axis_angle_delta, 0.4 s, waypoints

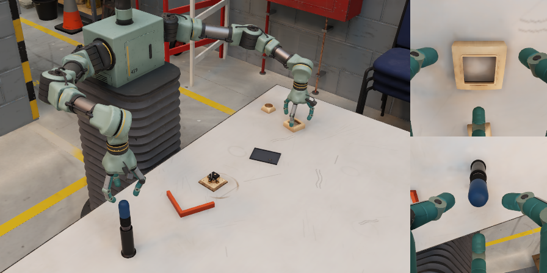R 535 -525 256, -1 0 -100, -82 -57 0, 61, tips 0 -39 147, 33 19 146, -33 19 147. L 571 464 49, 0 0 -100, 22 -98 0, 101, tips 0 58 147, 51 -29 147, -51 -29 147. Base. Camera 1404 -1257 1204, -51 65 -56, 78 62 2

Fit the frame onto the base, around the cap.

right position: 0.0 0.0 0.0; gripper: 6.1; thumb: 0.0 0.0 0.0; index: 0.0 -0.1 -0.1; middle: 0.0 0.0 0.0
left position: 0.0 0.1 -3.1; rotation: 0.24 -0.80 -0.54 0.1; gripper: 10.1; thumb: 0.0 0.0 0.0; index: 0.0 0.0 0.0; middle: 0.0 0.0 0.0
base: 0.0 0.0 0.0
